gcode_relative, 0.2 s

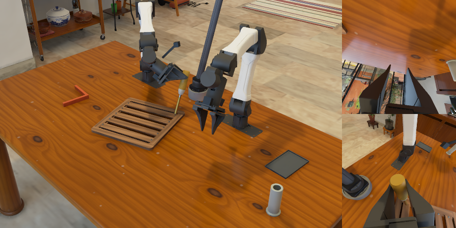R 146 53 182, -35 75 -56, 73 59 34, 31. L 346 365 147, 56 14 -82, -24 97 0, 40. Camera 1321 1198 1026, -58 -61 -54, -72 69 -2

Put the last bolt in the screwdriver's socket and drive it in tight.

T1 G91 G1 X0.9 Y0.6 Z-0.4 A-0.1 B0.3 C0.1 S21.2
